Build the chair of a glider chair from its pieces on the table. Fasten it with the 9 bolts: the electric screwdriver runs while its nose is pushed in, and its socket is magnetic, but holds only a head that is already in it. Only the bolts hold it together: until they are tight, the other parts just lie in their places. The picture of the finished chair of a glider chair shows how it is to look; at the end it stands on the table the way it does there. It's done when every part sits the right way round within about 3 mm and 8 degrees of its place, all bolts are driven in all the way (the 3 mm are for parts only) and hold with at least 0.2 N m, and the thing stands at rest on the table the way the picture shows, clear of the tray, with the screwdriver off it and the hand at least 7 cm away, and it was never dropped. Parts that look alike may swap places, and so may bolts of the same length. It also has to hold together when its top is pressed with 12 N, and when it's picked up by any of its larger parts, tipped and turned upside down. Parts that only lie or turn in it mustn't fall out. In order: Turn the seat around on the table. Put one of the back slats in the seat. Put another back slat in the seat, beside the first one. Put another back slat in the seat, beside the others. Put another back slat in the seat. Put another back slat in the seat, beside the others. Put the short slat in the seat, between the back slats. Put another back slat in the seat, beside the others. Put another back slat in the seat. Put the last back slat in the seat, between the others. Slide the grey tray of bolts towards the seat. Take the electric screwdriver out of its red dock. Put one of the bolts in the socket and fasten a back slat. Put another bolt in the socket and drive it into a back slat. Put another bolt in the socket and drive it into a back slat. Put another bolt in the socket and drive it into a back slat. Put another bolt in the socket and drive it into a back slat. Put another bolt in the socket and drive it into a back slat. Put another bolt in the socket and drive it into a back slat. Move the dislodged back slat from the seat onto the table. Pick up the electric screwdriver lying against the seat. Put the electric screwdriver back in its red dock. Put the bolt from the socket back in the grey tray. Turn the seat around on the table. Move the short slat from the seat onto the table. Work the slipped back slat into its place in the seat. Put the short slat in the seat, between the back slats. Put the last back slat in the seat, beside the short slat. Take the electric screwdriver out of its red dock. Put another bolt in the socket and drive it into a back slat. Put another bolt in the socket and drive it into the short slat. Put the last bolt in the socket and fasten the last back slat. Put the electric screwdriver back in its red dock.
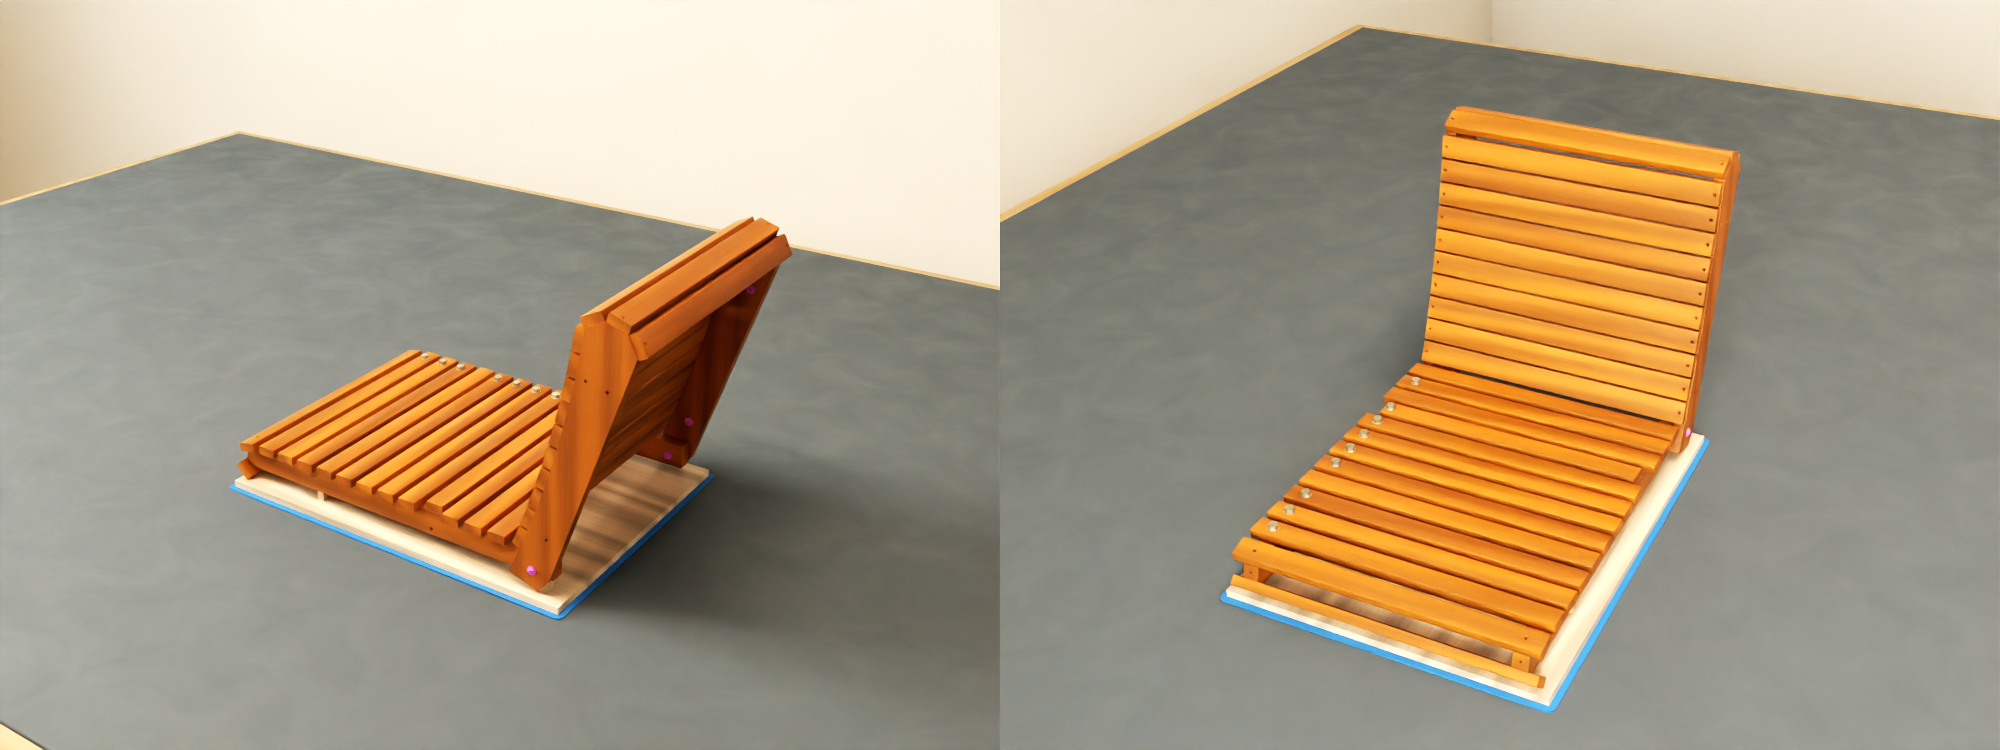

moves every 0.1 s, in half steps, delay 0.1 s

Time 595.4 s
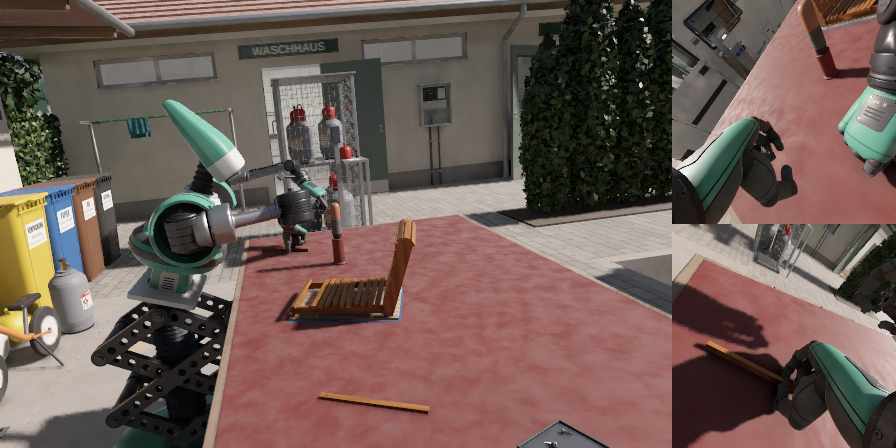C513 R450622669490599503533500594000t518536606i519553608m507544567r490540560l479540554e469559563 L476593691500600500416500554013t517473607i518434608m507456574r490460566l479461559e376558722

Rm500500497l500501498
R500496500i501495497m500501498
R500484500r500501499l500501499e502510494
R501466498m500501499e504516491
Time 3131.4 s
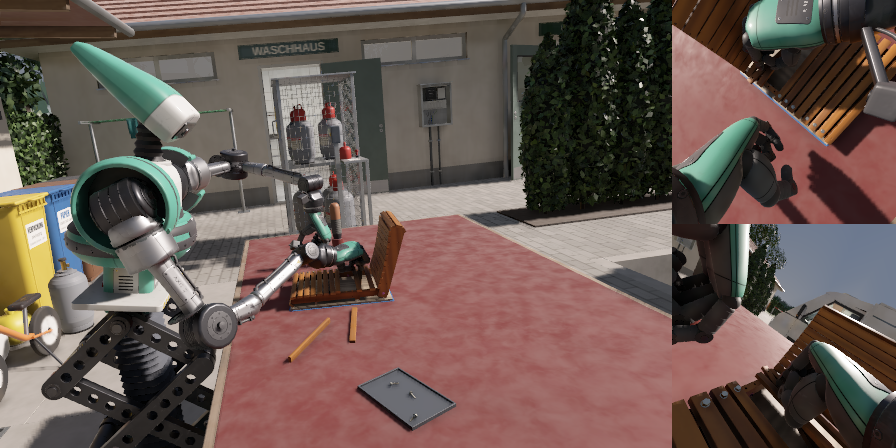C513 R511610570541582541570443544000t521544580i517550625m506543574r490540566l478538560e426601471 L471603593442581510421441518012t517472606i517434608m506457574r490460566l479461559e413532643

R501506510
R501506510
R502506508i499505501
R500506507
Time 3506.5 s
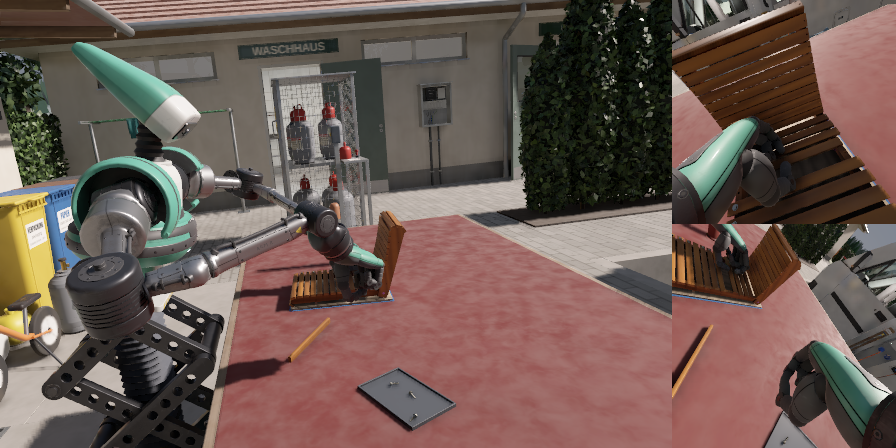C513 R505590461501600500568499573000t517541606i520549607m507545564r490542557l478541552e419554399 L503612556504594467400501491005t518468607i518438608m506457574r490460566l479461559e424548635

R482482517495476504500 L488478500
R475490524492464505500 L484472502
R468500531490454508500 L481466507503500499500
R461508534490446508500 L478464515504500501500e483476515
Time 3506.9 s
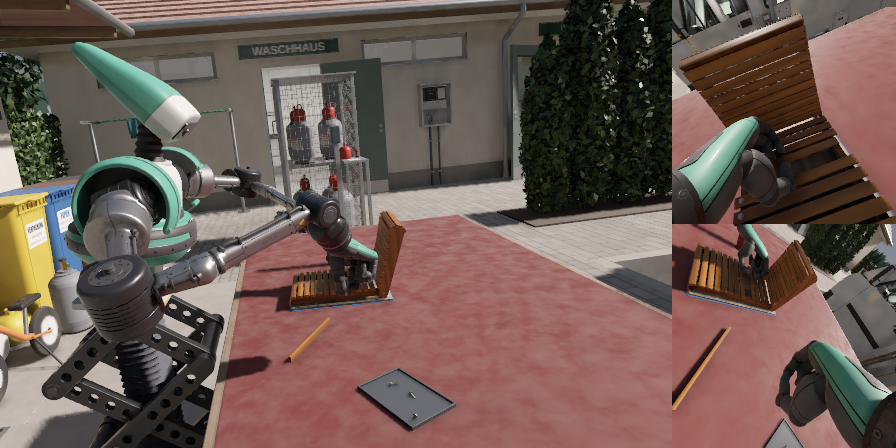C513 R501588464498600496553504585000t517541606i520549607m507545564r490542557l478541552e422556401 L501608556504594467400501491005t518468607i518438608m506457574r490460566l479461559e422547636

R458512535492440509500t500502499i500500499m500500501r500500501 L479466529509500501500
R456516534493436507500t500495500i499507500m499499505r500499504l501499504 L480472542512498503500
R458518532494436506500t500488502i498515501m499501507r500500506l500499505 L482476550515498503500
R458518528496436507500t500487501i498516501m499500506r500499505l500500506 L484478554517498504500
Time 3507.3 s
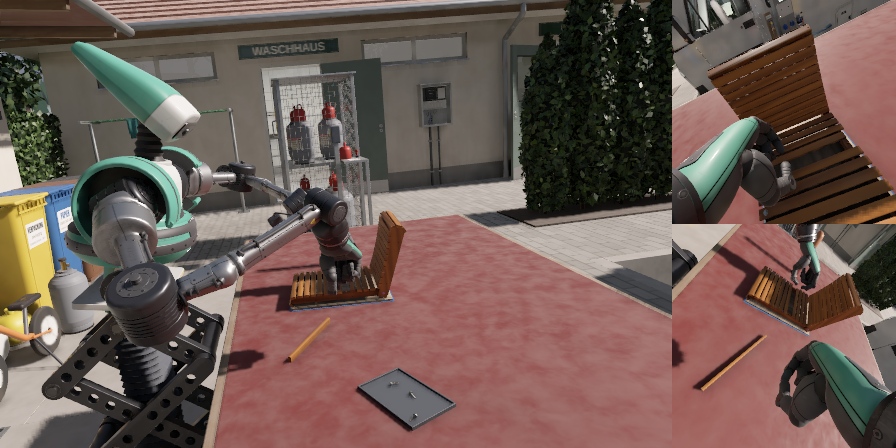C513 R493591471497599489514512598000t517540605i519553607m506544567r490542559l479540554e428561406 L497602563504596473401501490005t518468607i518438608m506457574r490460566l479461559e418543639

R460518524496436507500t500490501m500501504r500499505l500499504 L484480554517498504500
R461518520498436506500r500498504l500499503 L485480552515498503500
R463520516500438507500t500498500m500500502 L485482548515500503500
R463522509502438508500m500499502 L485484545513500502500
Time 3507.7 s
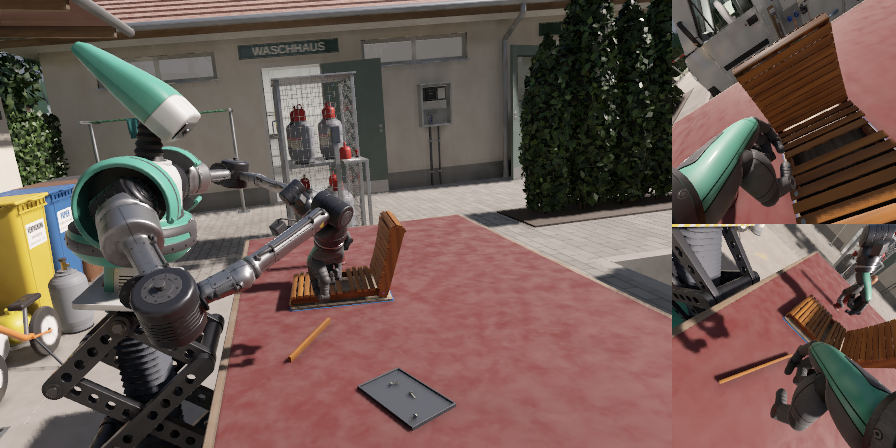C513 R485594475499599485470514594013t517528607i517567608m506545572r490540565l479539559e433565411 L494598574503599484401501488005t518468607i518438608m506457574r490460566l479461559e412540643

R464524508502436508500m500499502e519502515 L488486540513498502500
R465528503503436509500e520482506 L489488538512498500500
R471530497503440509500e518478502 L490488534511500502500
R472532491505444510500e515484503 L489490531509500504500
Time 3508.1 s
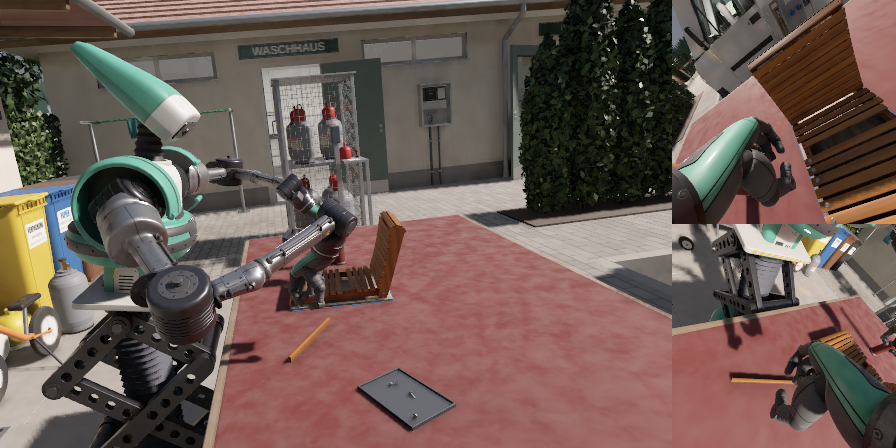C513 R478600477499599487432509572013t517527607i517567608m506544574r490540566l478539559e437565414 L491595582502600492401501488005t518468607i518438608m506457574r490460566l479461559e407538645

R475540491505450510500e513486502 L491492525508498503500
R480550490505458510500e511490502 L493492522507498500500
R488554490505472508500 L494492520507500500500
R491552492504484505500 L495494516
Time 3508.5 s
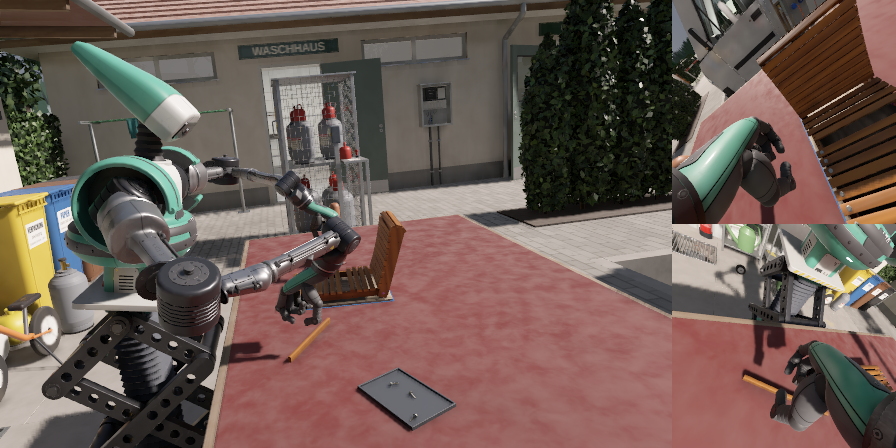C513 R474609475497599490411502546013t517527607i517567608m506544574r490540566l478539559e440562414 L490593588501600498401501487005t518468607i518438608m506457574r490460566l479461559e404537646

R496544495501492503500 L496496509502500501500
R498534499
R500520500 L502498501
R500510500
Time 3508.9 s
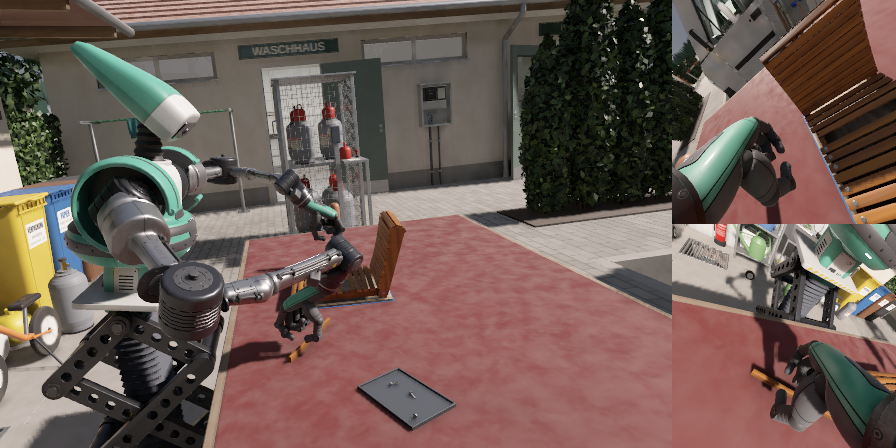C513 R473617474495599490409500542013t517527607i517567608m506544574r490540566l478539559e440565416 L489593590501600499401501487005t518468607i518438608m506457574r490460566l479461559e403536647

hold
hold
R500498500
hold
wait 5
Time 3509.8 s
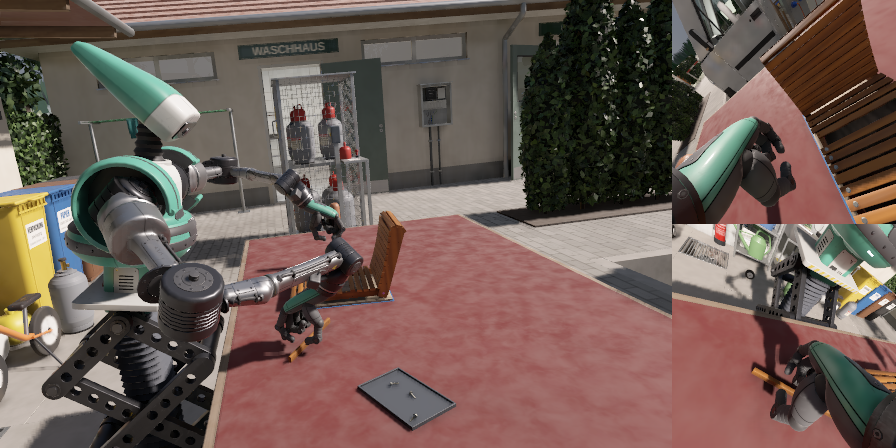C513 R473618474495599490409500542013t517527607i517567608m506544574r490540566l478539559e440565416 L489593590501600499401501487005t518468607i518438608m506457574r490460566l479461559e403536647

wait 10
R498502499
R497506501
R497510501
R499512502
R500512500
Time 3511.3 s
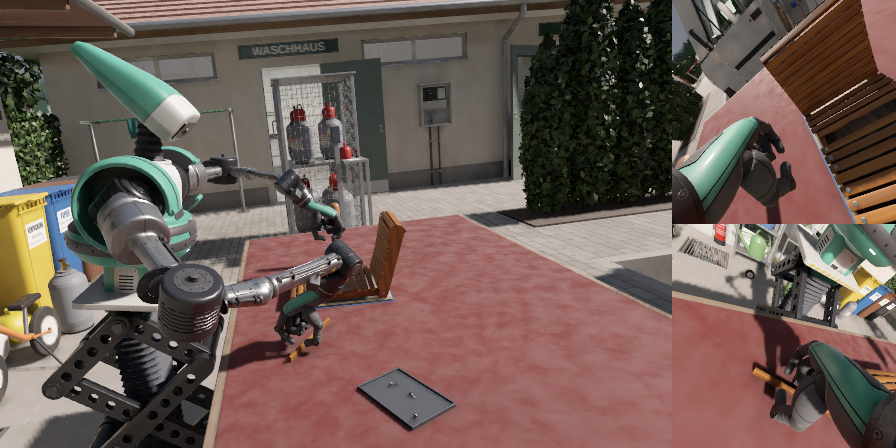C513 R473619474495599490409500542013t517527607i517567608m506544574r490540566l478539559e440566416 L489593590501600499401501487005t518468607i518438608m506457574r490460566l479461559e403536647

R500510500
R500508500
R497508501
R497506501
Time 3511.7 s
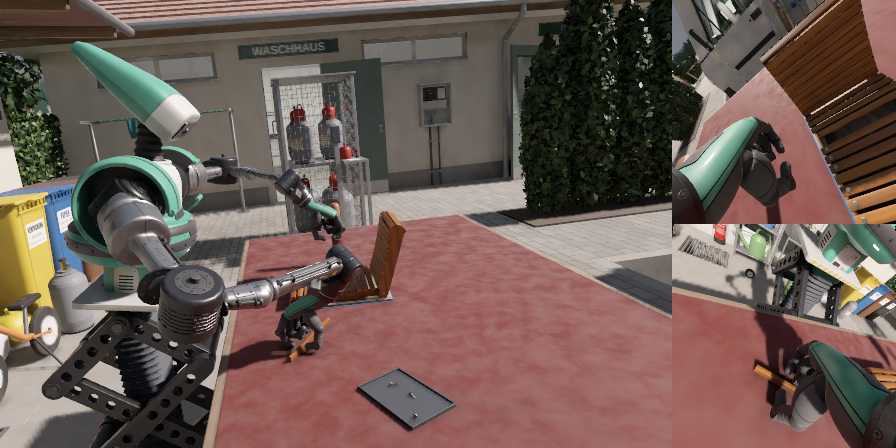C513 R473621474495599490409500542013t517527607i517567608m506544574r490540566l478539559e440566416 L489593590501600499401501487005t518468607i518438608m506457574r490460566l479461559e403536647

R498504499
R500504500
hold
R500502500
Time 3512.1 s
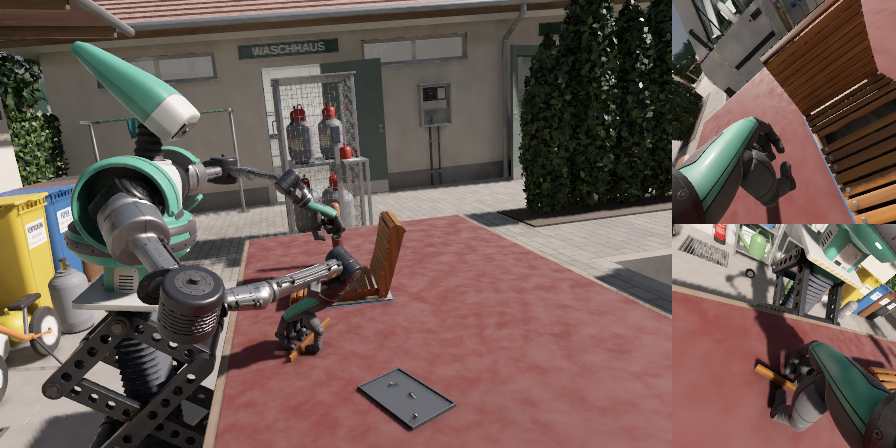C513 R473622474495599490409500542013t517527607i517567608m506544574r490540566l478539559e439567416 L489593590501600499401501487005t518468607i518438608m506457574r490460566l479461559e403536647

R500500500
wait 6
R500498500
Rt500502500i500498500
R500496500t500505500i500495500
hold
Ri501495500
Ri501495500
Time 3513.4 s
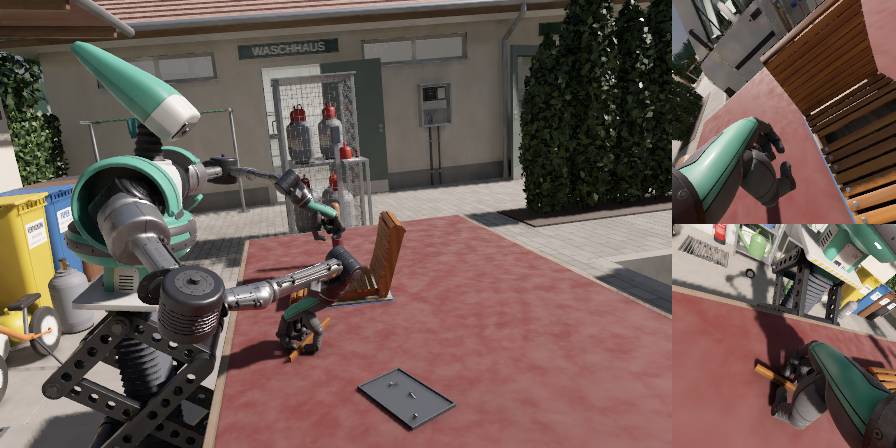C513 R473622474495599490409500542008t517531606i518563608m506544574r490540566l478539559e439567416 L489593590501600499401501487005t518468607i518438608m506457574r490460566l479461559e403536647

Rt500501500i501495500
Rt500502500i500495500
Rt500503500i500495500
Rt500503500i500495500
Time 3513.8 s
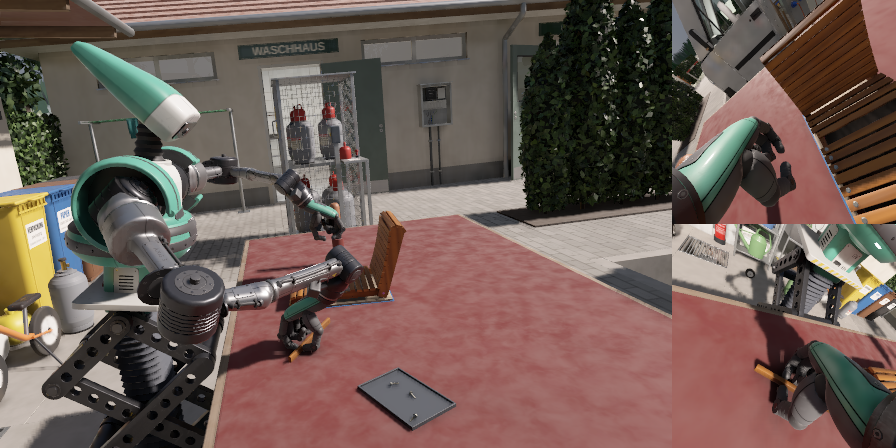C513 R473622474495599490409500542003t517533607i519558608m506544574r490540566l478539559e439567416 L489593590501600499401501487005t518468607i518438608m506457574r490460566l479461559e403536647

Rt500503500i501495500
Rt500503500
Rt500500499i500498499
Rt501503497i501497497m500500497r500501498l501500498
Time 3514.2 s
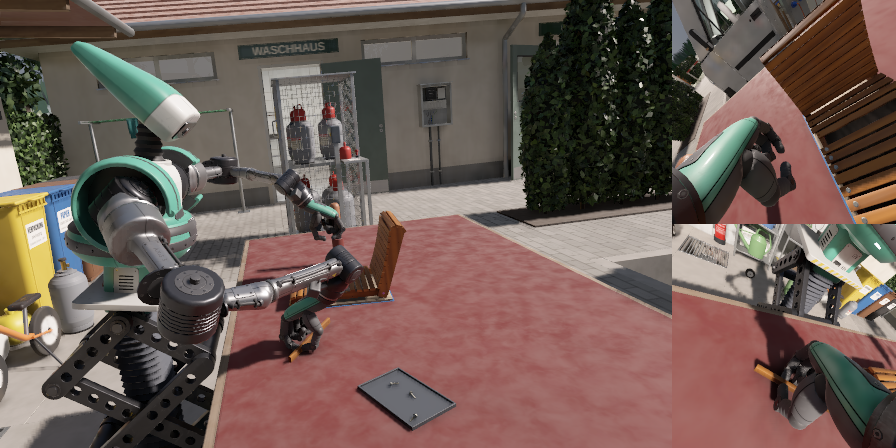C513 R473622474495599490409500542000t517536607i519554609m506544574r490540566l478539559e439567416 L489593590501600499401501487005t518468607i518438608m506457574r490460566l479461559e403536647

Ri501496497r500500497
Rt501505497i501495497m500500497l501500497
Rt500505498m500500497r500500497
Rm500500497r500500497l500500498
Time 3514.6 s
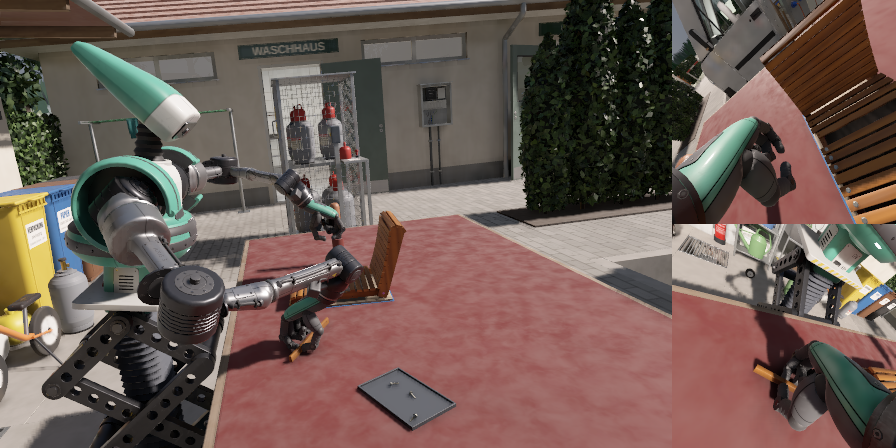C513 R473622474495599490409500542000t518536606i520553608m506544571r490540564l479539557e439567416 L489593590501600499401501487005t518468607i518438608m506457574r490460566l479461559e403536647

Rm500500497l500500498
Rm500500497r500500497l500500498
Rm500500497l500501498
Rm500500497r500501497l500501498
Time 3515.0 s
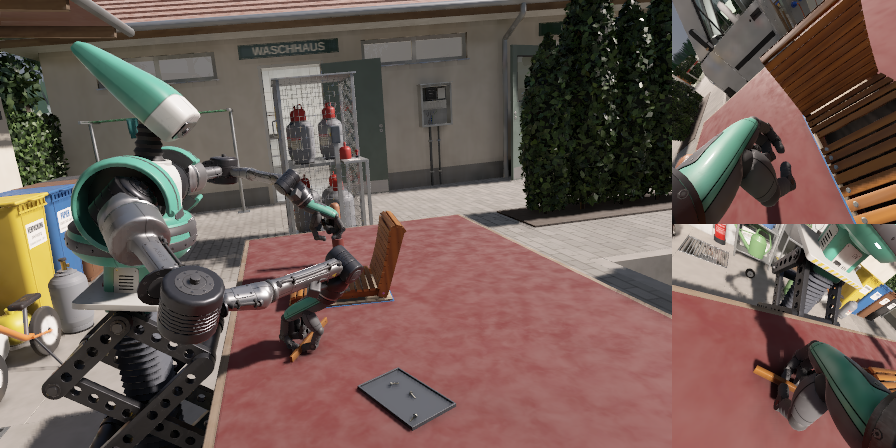C513 R473622474495599490409500542000t517536606i519553608m506544567r490540560l479539554e439567416 L489593590501600499401501487005t518468607i518438608m506457574r490460566l479461559e403536647

Rm500500497l500501498
Rr500501498l500501498
Rm500501498r500501498
Rl500501499
